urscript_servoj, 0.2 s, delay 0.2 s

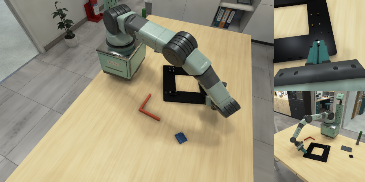R joints 24 82 19 55 21 71 40, 561 -36 44, -17 70 -69, 94 33 10, 6. Camera 394 -654 743, -26 55 -79, 91 42 -1
servoj([0.4111, 1.4290, 0.3273, 0.9586, 0.3709, 1.2325, 0.6948])
rq_move(239)

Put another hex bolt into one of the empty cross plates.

servoj([0.3963, 1.4502, 0.3157, 0.9197, 0.3703, 1.2623, 0.7324])
rq_move(246)
